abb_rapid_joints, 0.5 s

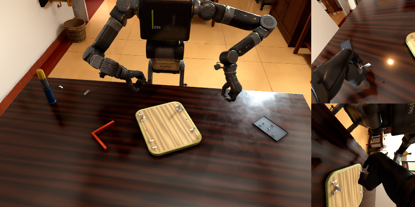R joints 45 32 -38 96 100 -100 -118, 402 -96 155, 22 50 -84, -92 38 -1, 5, tips 17 32 106, 18 62 108, 6 43 74, -10 40 66, -21 39 60. L joints 18 79 -41 129 31 -69 106, 371 353 92, 10 -25 -96, -73 -68 10, 0, tips 17 -38 106, 19 -51 108, 7 -45 63, -10 -43 56, -22 -42 51. Torso joints 307. Base. Camera 1337 80 943, -73 -8 -68, -10 100 -1
T_ROB_R: MoveAbsJ [45.0,32.1,-37.8,95.5,99.8,-99.6,-117.8], vmax, fine, tool0;
T_ROB_R: g_MoveTo 5.2;
T_ROB_R: Set_thumb [17.3,32.4,106.3];
T_ROB_R: Set_index [18.2,62.2,108.0];
T_ROB_R: Set_middle [5.9,43.0,73.6];
T_ROB_R: Set_ring [-9.9,39.8,65.7];
T_ROB_R: Set_little [-21.1,39.0,59.9];
T_ROB_L: MoveAbsJ [17.6,79.4,-41.4,129.4,31.5,-68.6,105.9], vmax, fine, tool0;
T_ROB_L: g_MoveTo 0.0;
T_ROB_L: Set_thumb [17.5,-38.4,106.3];
T_ROB_L: Set_index [19.3,-50.7,107.8];
T_ROB_L: Set_middle [6.6,-44.8,62.7];
T_ROB_L: Set_ring [-10.2,-43.4,55.9];
T_ROB_L: Set_little [-21.9,-42.1,51.0];
Set_torso [306.7];
Set_base [0.0,0.0,0.0];

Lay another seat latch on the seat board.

T_ROB_R: MoveAbsJ [44.6,35.8,-39.6,100.7,103.8,-100.1,-133.7], vmax, fine, tool0;
T_ROB_R: g_MoveTo 5.4;
T_ROB_R: Set_thumb [17.3,32.5,106.3];
T_ROB_R: Set_index [18.2,62.0,107.9];
T_ROB_R: Set_middle [5.8,43.1,73.8];
T_ROB_R: Set_ring [-9.9,39.9,65.7];
T_ROB_R: Set_little [-21.0,38.9,59.9];
T_ROB_L: MoveAbsJ [20.7,64.4,-40.9,132.9,26.5,-71.7,98.9], vmax, fine, tool0;
T_ROB_L: Set_thumb [18.4,-43.5,102.8];
T_ROB_L: Set_index [20.2,-45.4,104.2];
T_ROB_L: Set_middle [6.5,-44.0,63.4];
T_ROB_L: Set_ring [-10.6,-43.7,55.3];
T_ROB_L: Set_little [-21.2,-41.2,51.3];
Set_torso [305.8];
